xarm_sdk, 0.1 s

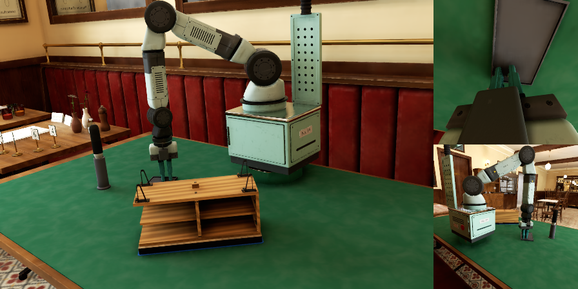R 254 -287 18, 0 0 -100, 75 -67 0, 15. Camera 1178 846 573, -69 -66 -30, -67 74 -8
arm.set_servo_cartesian([254.0, -286.8, 17.6, -180.0, -0.2, 48.2])
arm.set_gripper_position(134)

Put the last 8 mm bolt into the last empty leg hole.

arm.set_servo_cartesian([254.4, -286.6, 17.2, -180.0, -0.2, 48.2])
